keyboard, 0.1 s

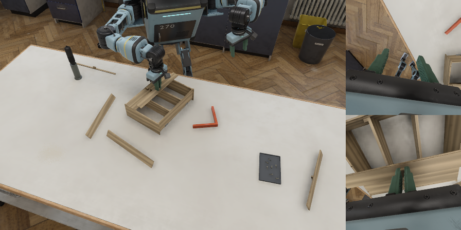R -96 957 1032, -1 100 0, -61 0 -79, 7. L 317 810 1133, 17 98 9, -86 19 -47, 63. Base. Camera 1107, -1 75 66, 100 2 0

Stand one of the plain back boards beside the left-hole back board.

R> a1 f4 x7
